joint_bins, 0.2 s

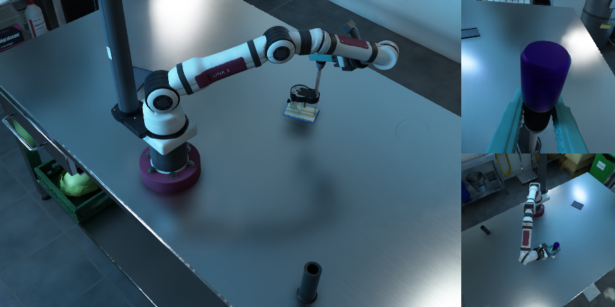R joints 35 63 44 3 134 9, 474 -111 223, 8 87 -49, 100 -9 1, 29. Camera -563 -808 1102, 48 49 -73, 72 -70 1

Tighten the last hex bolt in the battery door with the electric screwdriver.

128 130 126 128 129 128 0
